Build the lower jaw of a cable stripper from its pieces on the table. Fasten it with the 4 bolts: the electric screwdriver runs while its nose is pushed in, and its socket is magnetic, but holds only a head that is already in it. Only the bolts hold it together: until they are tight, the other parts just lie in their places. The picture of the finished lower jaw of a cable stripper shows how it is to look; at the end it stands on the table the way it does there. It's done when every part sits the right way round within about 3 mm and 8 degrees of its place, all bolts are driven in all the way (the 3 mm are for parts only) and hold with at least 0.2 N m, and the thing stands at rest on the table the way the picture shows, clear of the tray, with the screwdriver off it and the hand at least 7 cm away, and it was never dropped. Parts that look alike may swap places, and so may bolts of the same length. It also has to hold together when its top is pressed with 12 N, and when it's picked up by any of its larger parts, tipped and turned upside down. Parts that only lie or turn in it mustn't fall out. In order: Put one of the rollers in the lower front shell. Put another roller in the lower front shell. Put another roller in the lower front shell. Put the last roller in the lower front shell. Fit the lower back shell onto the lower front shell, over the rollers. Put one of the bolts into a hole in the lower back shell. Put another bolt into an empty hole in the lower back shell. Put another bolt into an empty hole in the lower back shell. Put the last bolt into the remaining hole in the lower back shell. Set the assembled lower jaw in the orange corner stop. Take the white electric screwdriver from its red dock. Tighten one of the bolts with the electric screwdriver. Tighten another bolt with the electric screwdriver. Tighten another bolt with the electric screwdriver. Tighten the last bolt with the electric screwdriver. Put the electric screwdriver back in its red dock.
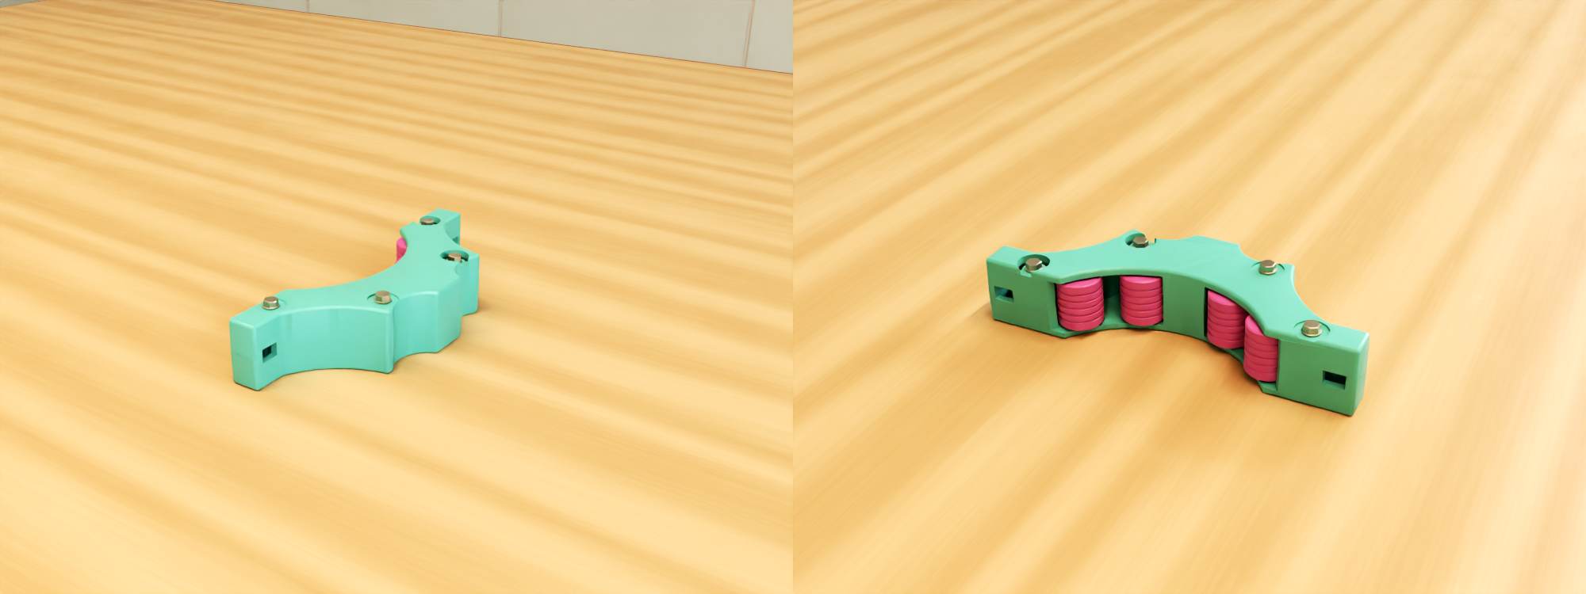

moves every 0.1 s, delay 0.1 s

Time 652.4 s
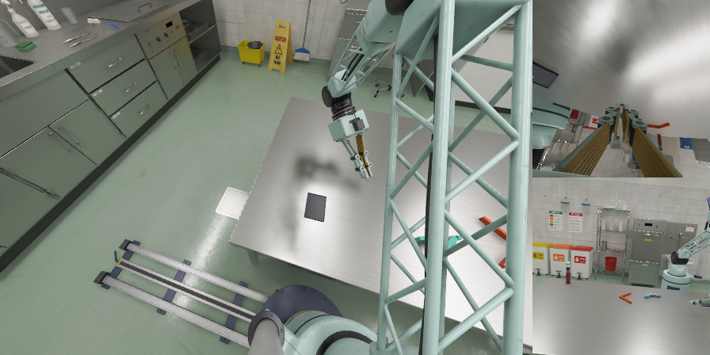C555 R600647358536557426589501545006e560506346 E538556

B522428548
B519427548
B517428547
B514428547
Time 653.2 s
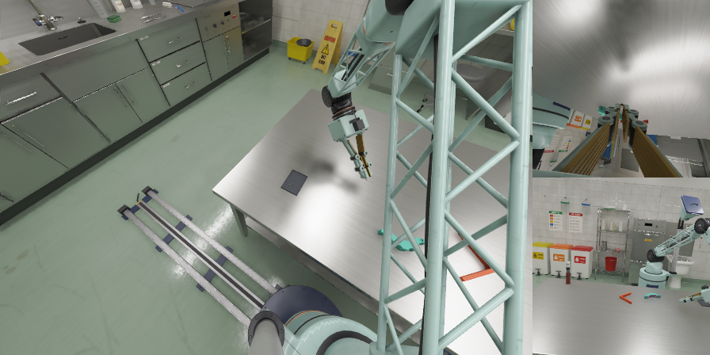C555 R600647358536557426589501545006e561506346 E538556

B501437542
B499439541
B497442540
B496445538
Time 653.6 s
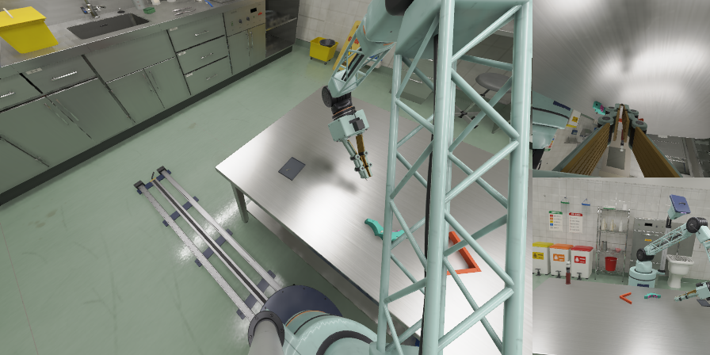C555 R600646358536557426589501545006e561506347 E538556

B495449536
B493452534
B492454533
B492457531
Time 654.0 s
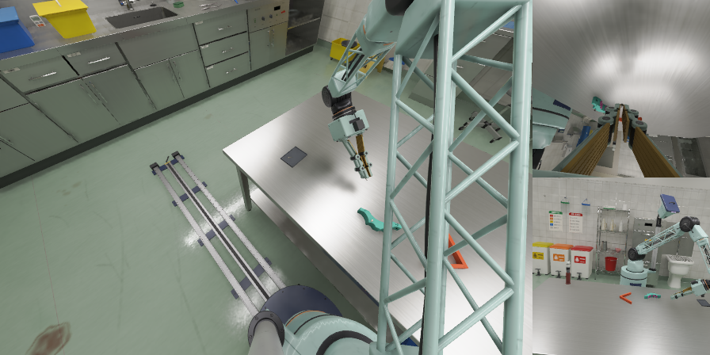C555 R600646358536557426589501545006e560506345 E538556

B492461529
B492465527
B492469525
B492472523
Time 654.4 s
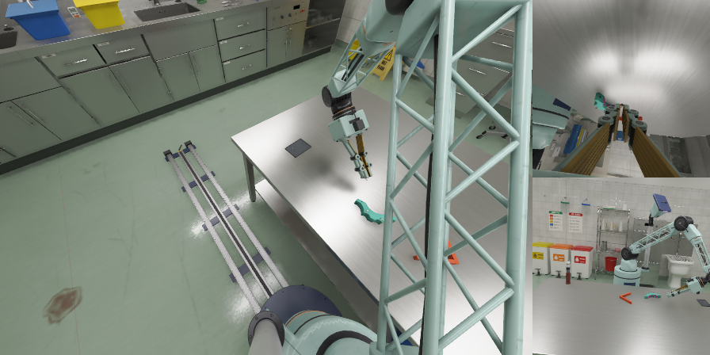C555 R600646358536557426589501545006e561506347 E538556

B492475521
B492478518
B493481516
B495484513
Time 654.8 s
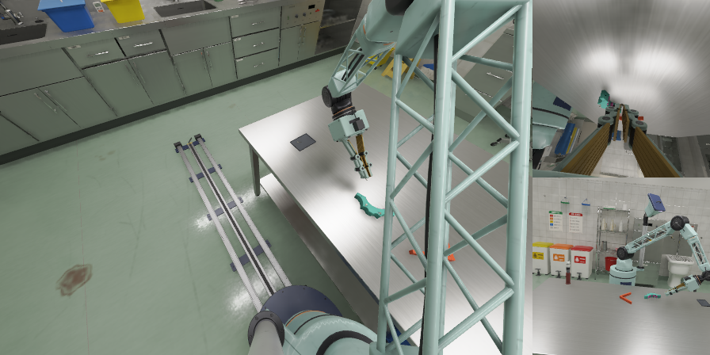C555 R600646358536557426589501545006e561506347 E538556

B496487511
B496490508
B497493506
B499496503
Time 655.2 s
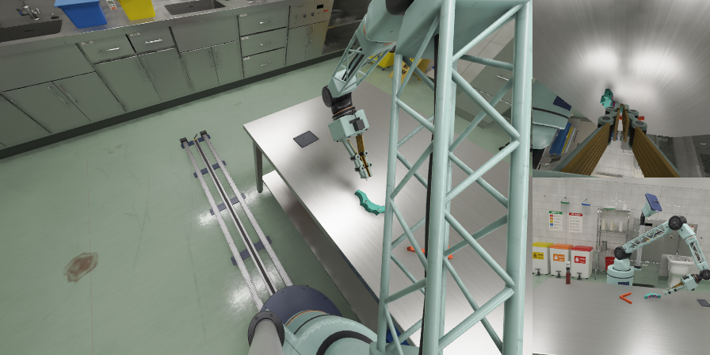C555 R600646358536557426589501545006e561506347 E538556

hold
hold
hold
hold
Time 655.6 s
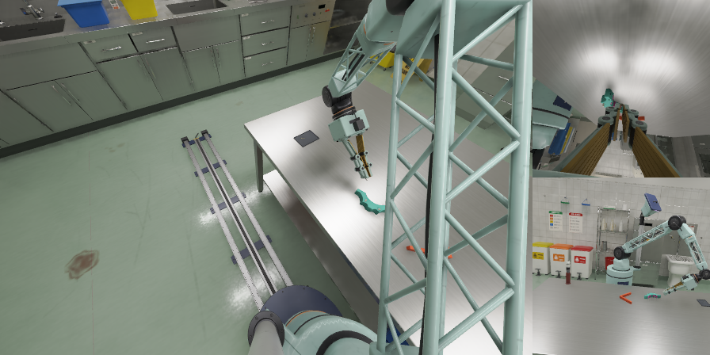C555 R600646358536557426589501545006e561506346 E538556

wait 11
R500500500500499501500
R500499500501498503500
R500498500502497505500
R500496500503495506500
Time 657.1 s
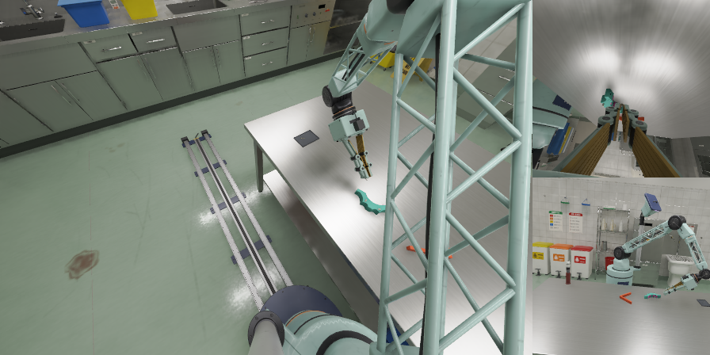C555 R600646358536558427589503546006e561505346 E538556

R500496500504493508500
R501495498505492511500
R502495498506491512500
R502495497506490513500
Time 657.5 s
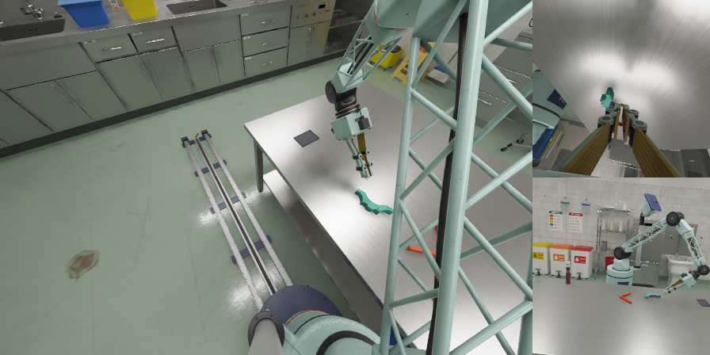C555 R600645358536566434583511555006e561497340 E538556

R502496497506490514500
R503497496506490514500
R503497496506490514500
R503498495507490514500
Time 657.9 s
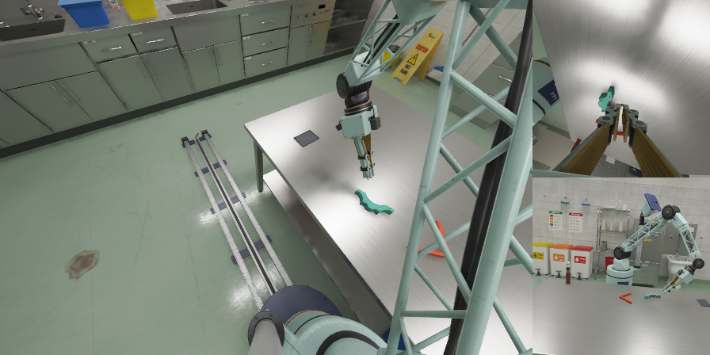C555 R601643356531577444570521568006e564486330 E538556

R504498495507490514500
R504498495506490514500
R503499495506490514500
R503499494506490515500
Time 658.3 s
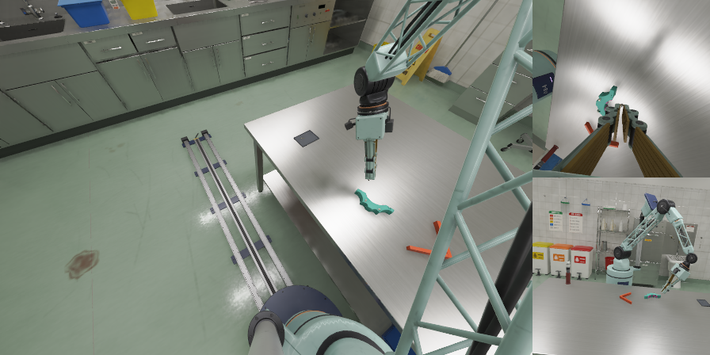C555 R602643354523587456553527581006e568476319 E538556

R503499496506490514500
R504500496506490514500
R503500495506490514500
R504500495506490514500
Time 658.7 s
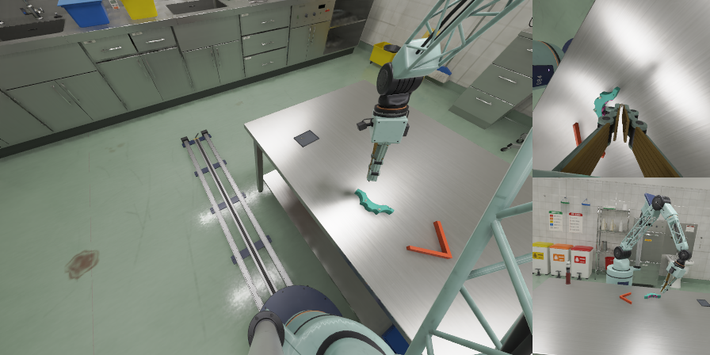C555 R603643353513593465536529589006e575470310 E538556

R503500495506490514500
R504501494506490514500
R503501495506490515500
R503502495505490515500
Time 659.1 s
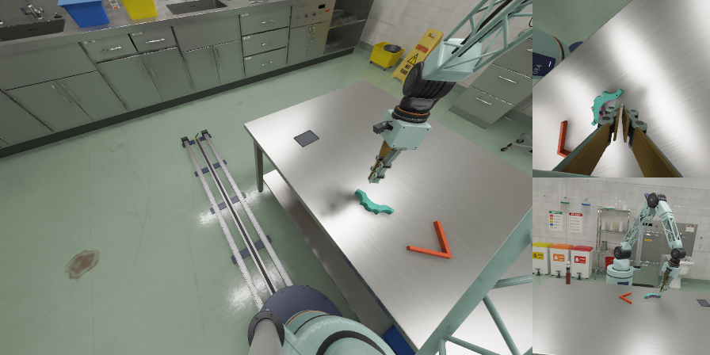C555 R605643350497597475513525596006e583467303 E538556

R503502495505490514500
R503503496506490514500
R503503496506489514500
R503504496506489514500
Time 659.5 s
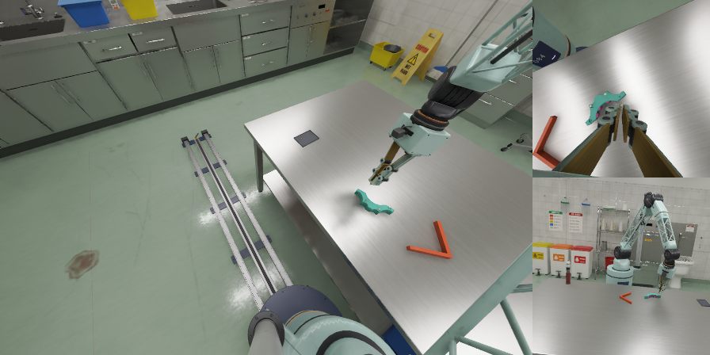C555 R606644348480596481492518598006e592467300 E538556

R502505497505490514500
R501505498504491513500
R500505499504492511500
R500504499504494509500
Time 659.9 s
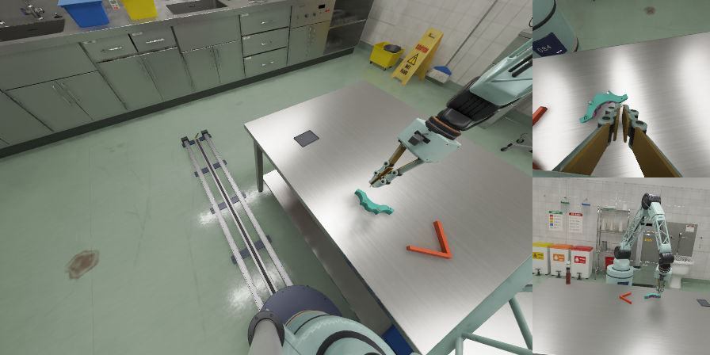C555 R607646346465592483474507596006e602472301 E538556

R500504499503495507500
R500505500502497505500
R500504500501498503500
hold
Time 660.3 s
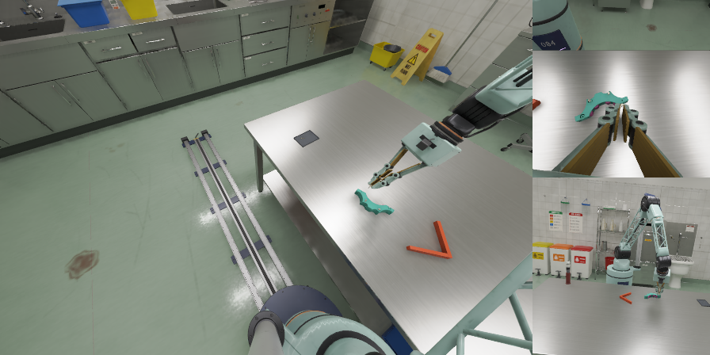C555 R607647346456589484466500594006e608475302 E538556

R500501500
hold
hold
hold
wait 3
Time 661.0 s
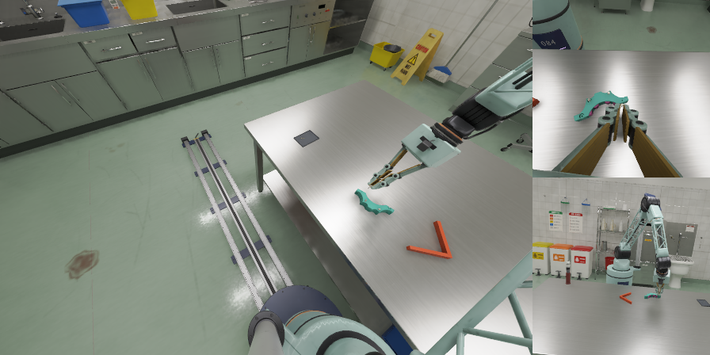C555 R607648346456588484465499594006e608476303 E538556

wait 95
R499500499
R497500496
R495500494
R493500493
R493501493
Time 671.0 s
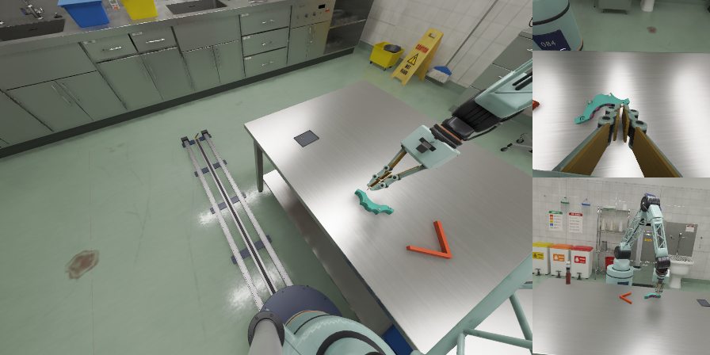C555 R606648345456588484465499594006e608476302 E538556

R494500494
R496500496
hold
hold
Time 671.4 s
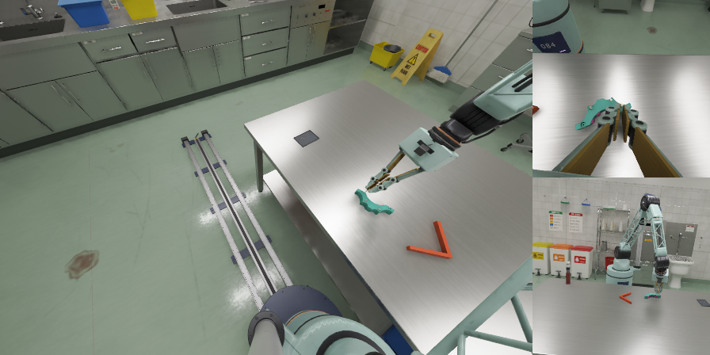C555 R603648342456588485465499594006e607474301 E538556

hold
hold
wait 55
R499501502501500499500
R497502506501500498500
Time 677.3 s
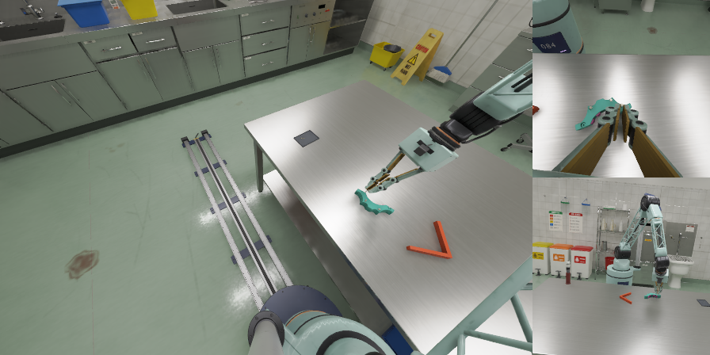C555 R603648342456588484465499594006e607474302 E538556

R496503506501500497500
R497504505501500498500
R499503502501500499500
hold
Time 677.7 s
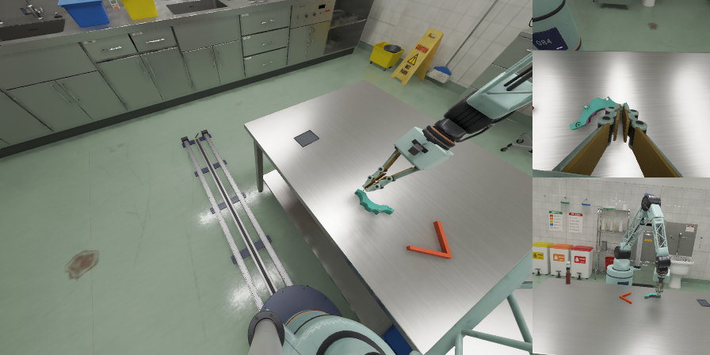C555 R602650344458590485465499594006e605474303 E538556

hold
hold
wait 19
R500501500
R499501500
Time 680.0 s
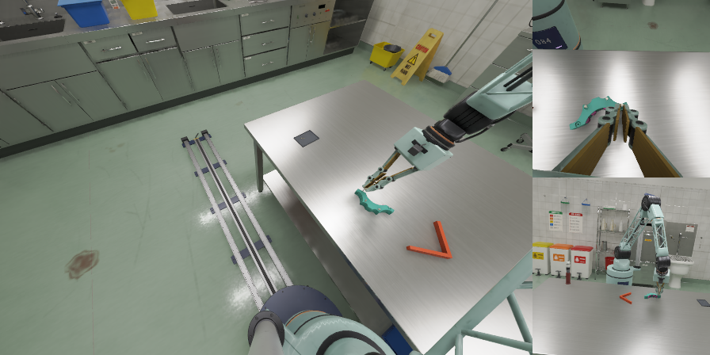C555 R602650344459590486465499594006e604474302 E538556

R499501500
hold
R500501500
R500501500
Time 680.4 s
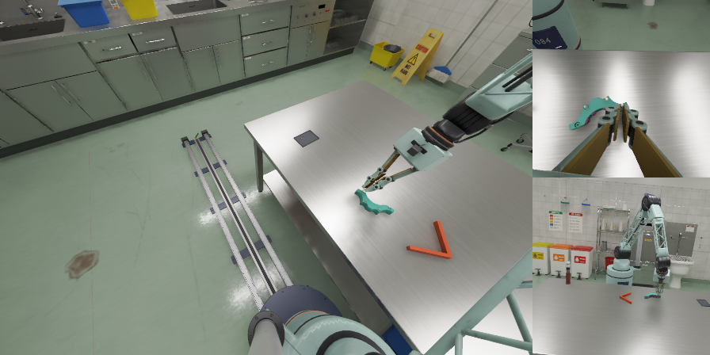C555 R602650344459590486465499594006e604474303 E538556

hold
hold
R500501500
hold
hold
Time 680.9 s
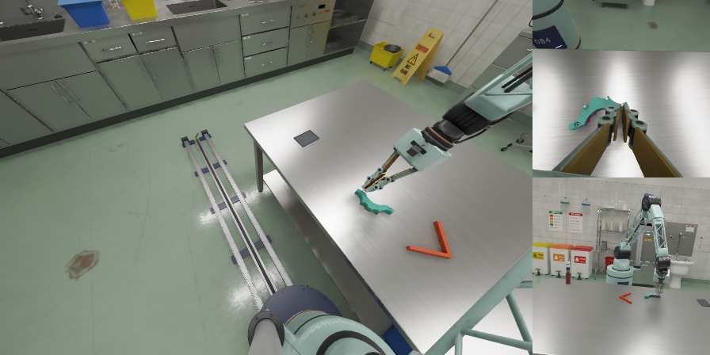C555 R602651344459590486465499594006e605474303 E538556

hold
R500501500
hold
hold
hold
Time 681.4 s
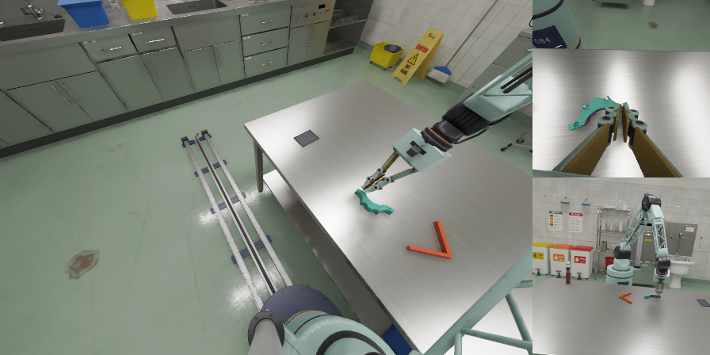C555 R602651344459590486465499594006e605475303 E538556

R501501500
hold
R500501500
hold
hold
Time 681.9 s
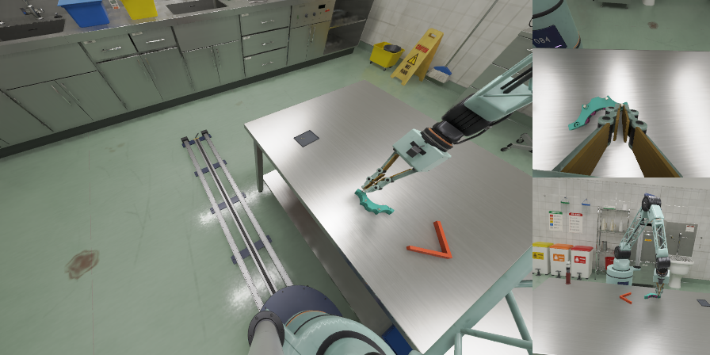C555 R602652344458590486465499594006e605475303 E538556

R500501500
hold
R500502500
R500502500
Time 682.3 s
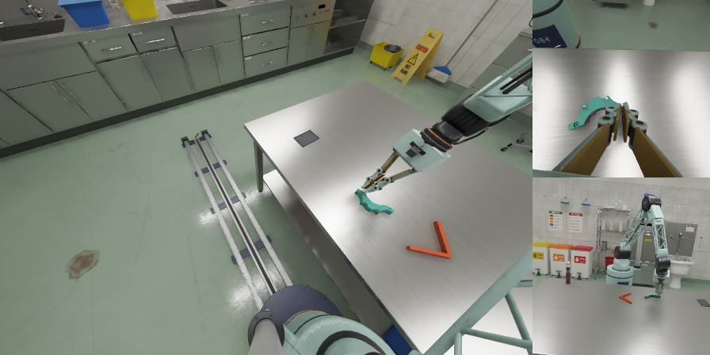C555 R602652344458590486465499594006e605475303 E538556

hold
R500501500
R500502500
hold
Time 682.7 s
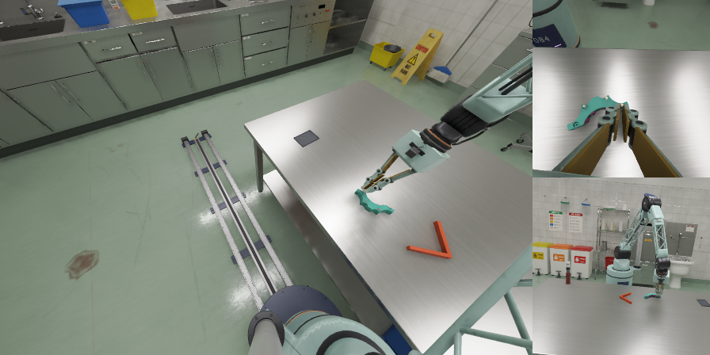C555 R602653344459590486465499594006e605475304 E538556

hold
hold
hold
hold
R500500500500500500507
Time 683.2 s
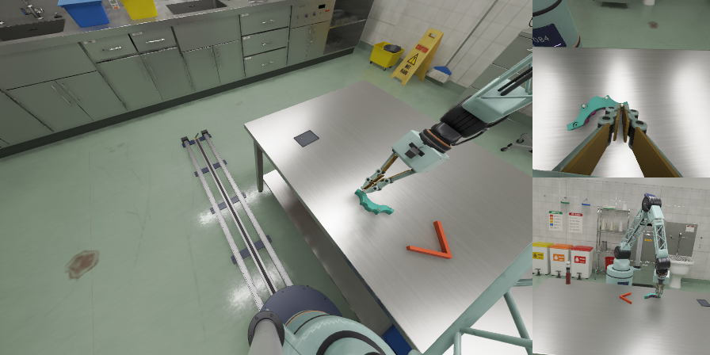C555 R602653344459590486465499594006e605476304 E538556

hold
hold
hold
hold
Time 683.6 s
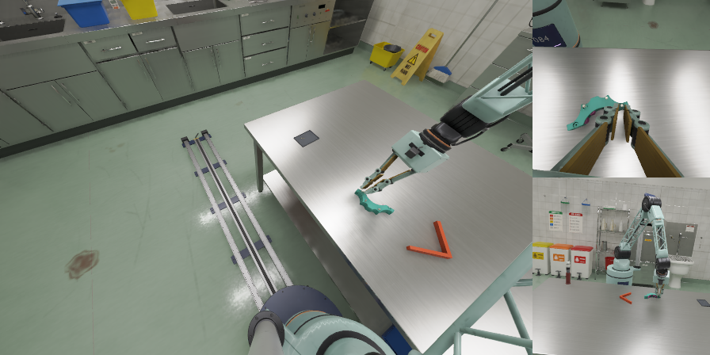C555 R602653344459590486465499594013e605476304 E538556

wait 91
R500499500
R500493500
R500486501
R498478503501501497500
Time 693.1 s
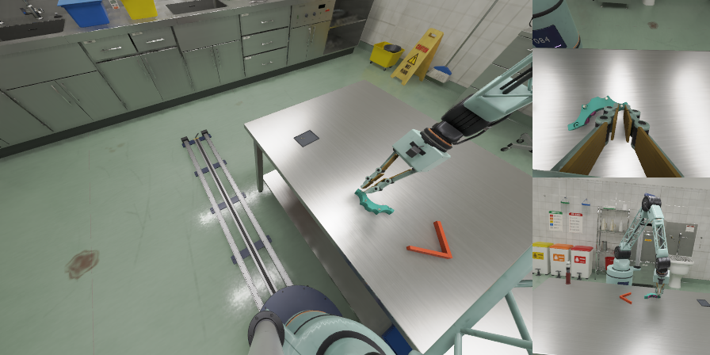C555 R602651344459590486465499594013e605475303 E538556

R495474506502501493500
R487475516504502488500
R481481528505503485500
R475487534504503484500
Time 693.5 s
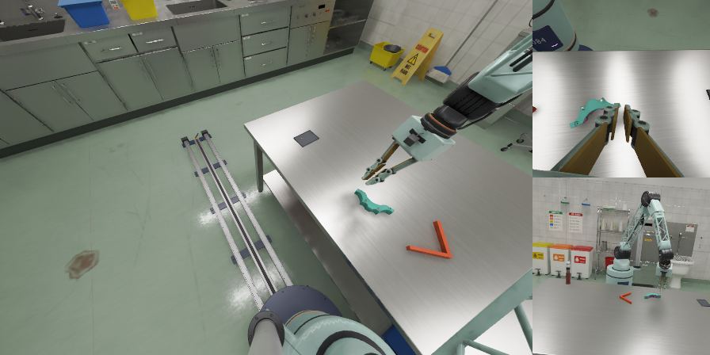C555 R599642348467594490467498595013e594466296 E538556

R473492537505503483500
R472496539505503483500
R473497537505503483500
R475499536505503484500
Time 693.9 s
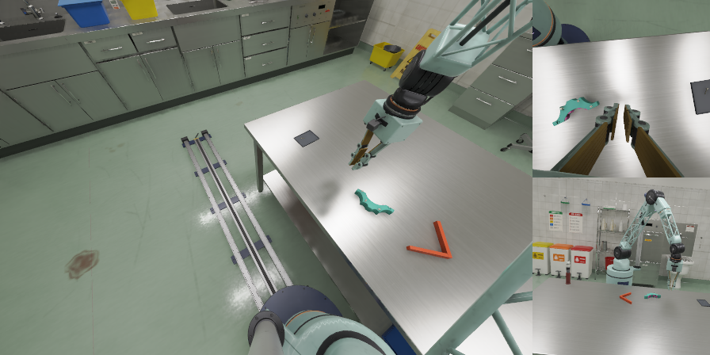C555 R587637366494600498472501596013e575460296 E538556

R475498532505503486500
R476500531505502486500
R477501531505502486500
R476502533505502485500
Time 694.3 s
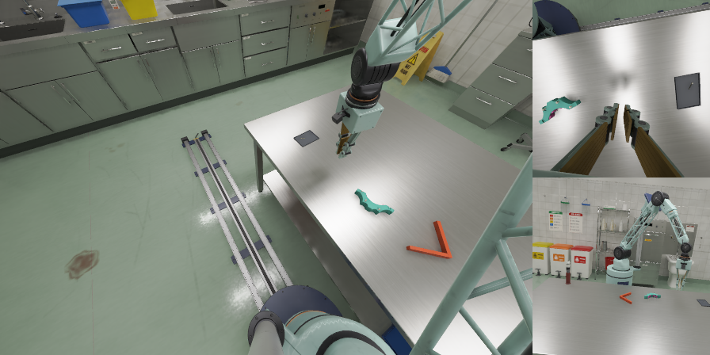C555 R576637380515599503476501597013e558461302 E538556

R476502535504503484500
R473501537504503483500
R472502539504503481500
R471503540504503480500
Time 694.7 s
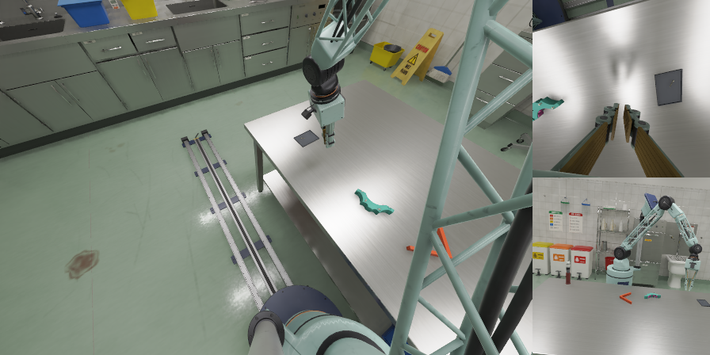C555 R565637395537593506481501598013e542468311 E538556

R471504541504503480500
R472506540504502480500
R471508540504502480500
R473512537504502480500
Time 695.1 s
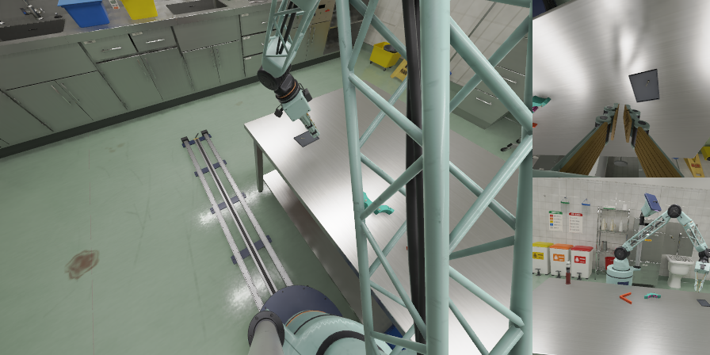C555 R552639413561579507486502599013e522483326 E538556

R477515533503502481500
R485519524503501484500
R492523515502501486500
R497521506502500490500
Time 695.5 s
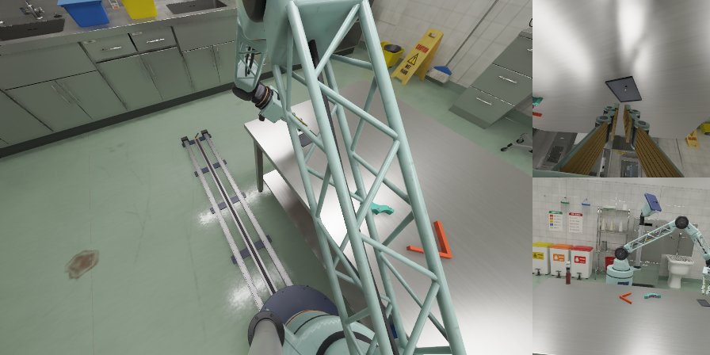C555 R543645426578563506491502600013e505505340 E538556

R500518501
R502509498
hold
R501501499
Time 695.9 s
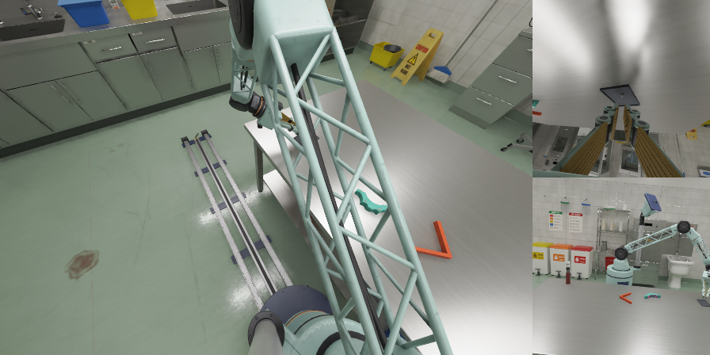C555 R543651427582557506492501600013e501515345 E538556

hold
hold
hold
hold
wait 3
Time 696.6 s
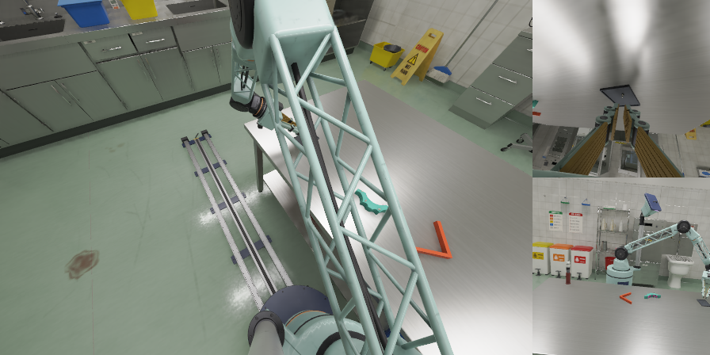C555 R543651427581558507491501600013e501515345 E538556

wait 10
R500503500
R501507499
R501511499
R501513499
R500512500
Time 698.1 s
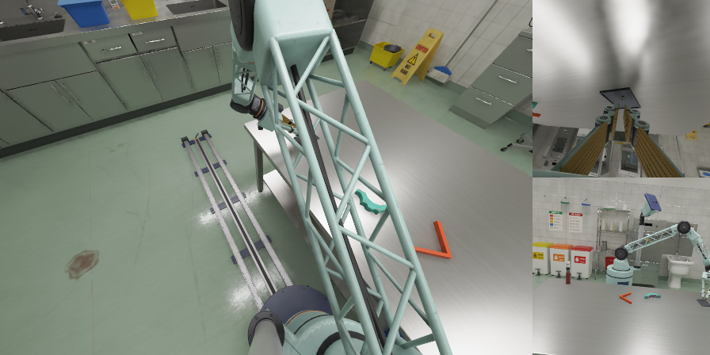C555 R543654426581558507491501600013e501517346 E538556

R500509500
R500506500500500500500
R500504500
R500502500
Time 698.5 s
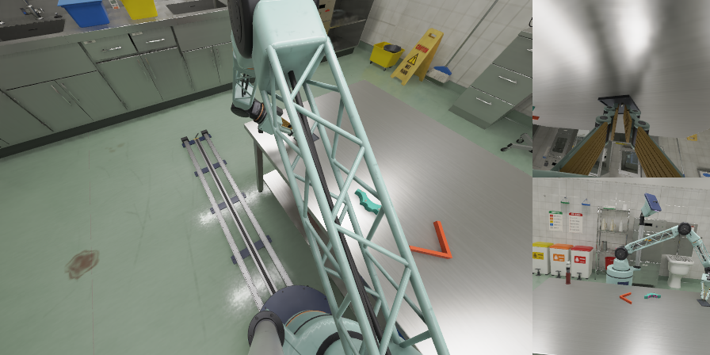C555 R543658426582557507491501600013e500520347 E538556

R500501500
R500502500
R500503500
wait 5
R500503500500500500493
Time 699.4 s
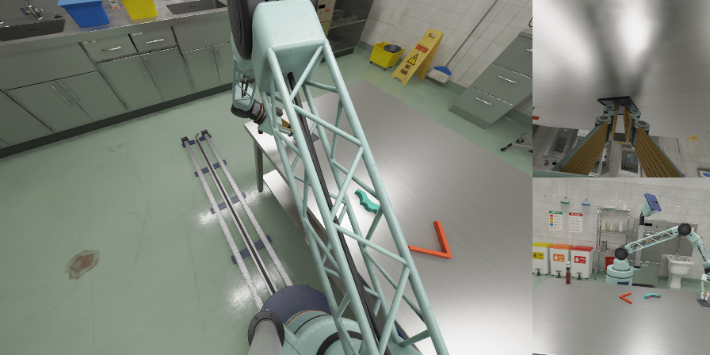C555 R543659426582557507491501600013e500520348 E538556

R500502500500500500493
R500502500500500501494
R500500500
hold
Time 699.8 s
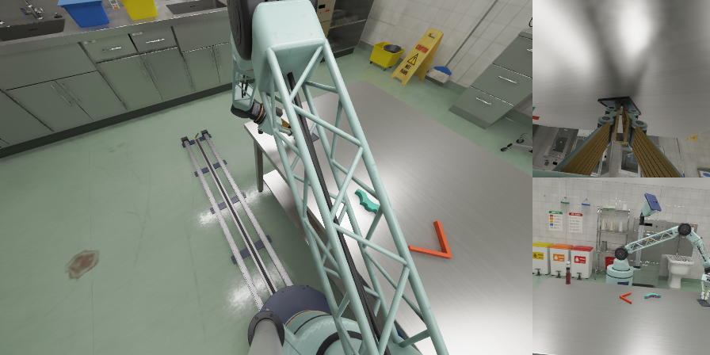C555 R543659426582557506491501600006e500520348 E538556

R500502500
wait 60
R501501500
R500496500
R500488500499500501500
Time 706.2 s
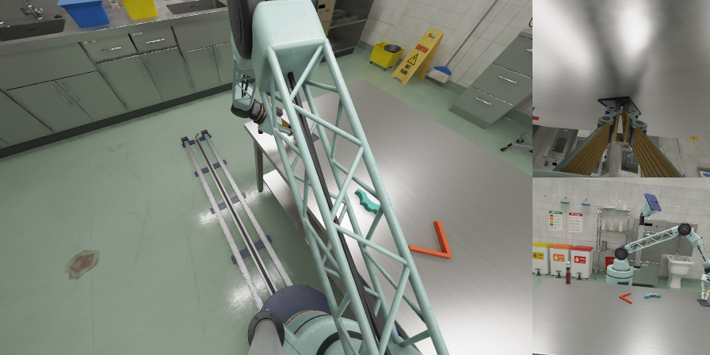C555 R543659426582557506491501600006e500520347 E538556

R502478498498498504500
R506472494496497508500
R513471485495496511500
R521474477493495513500
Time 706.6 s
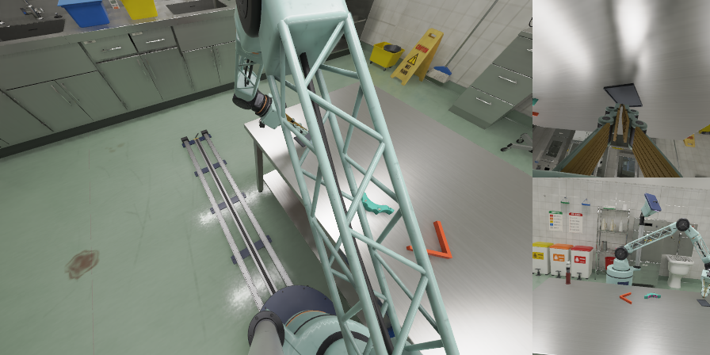C555 R545649424577563507487504599006e503511343 E538556

R528478469492494515500
R532483464492494516500
R534488462492494516500
R534491461491495516500
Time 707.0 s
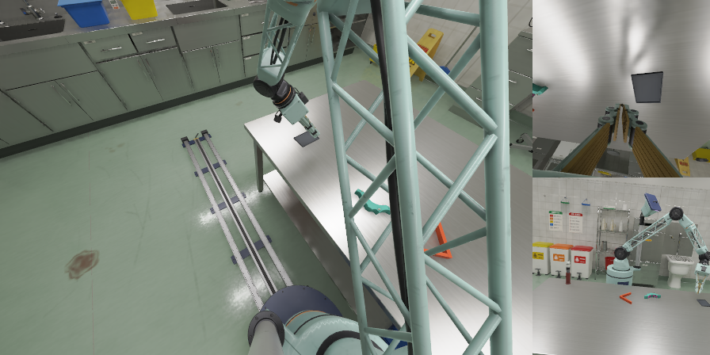C555 R557641410562578508475510596006e519488330 E538556

R535494461490495516500
R536496460490495516500
R536498460491495516500
R535499460491495516500
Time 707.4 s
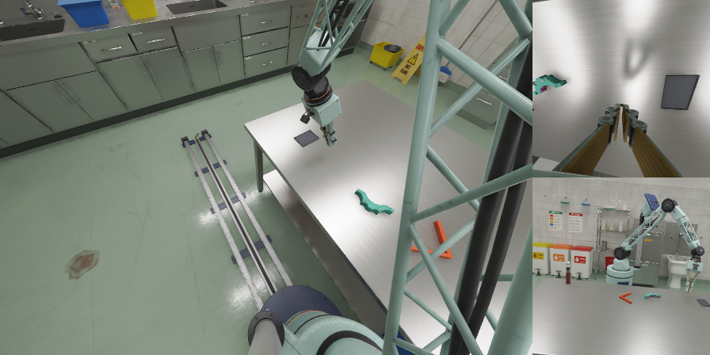C555 R572638393544590503463515592006e538472317 E538556

R534499461491494515500
R534499463491494515500
R533499463491495515500
R534499463491495514500
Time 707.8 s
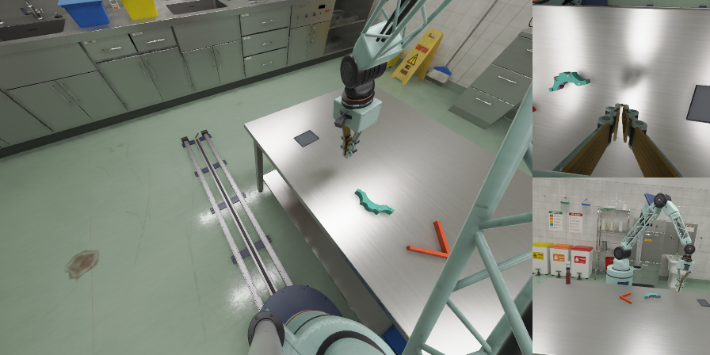C555 R586638377524597496451516586006e556464307 E538556

R534499462491494514500
R535500461491494515500
R535500461491494515500
R534500460490494515500
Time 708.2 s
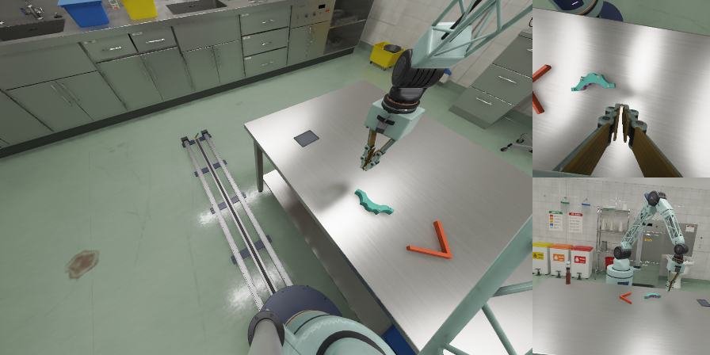C555 R599637362506599487441514580006e573462300 E538556

R534501460490493515500
R535503460491493515500
R533507462491494514500
R530511466491494512500
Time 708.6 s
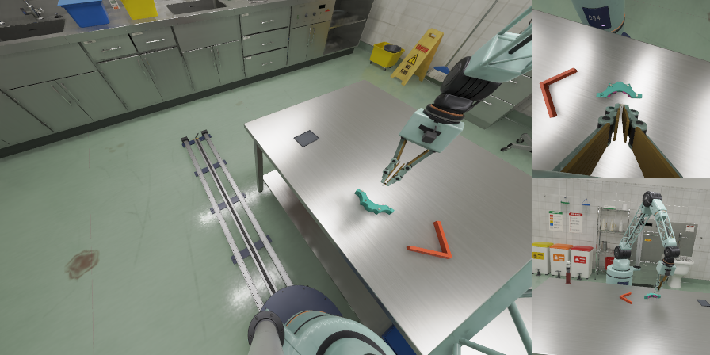C555 R615638343484595475430507571006e592466298 E538556

R524516474492495510500
R517519481493496508500
R509519489494497506500
R503516495496497503500
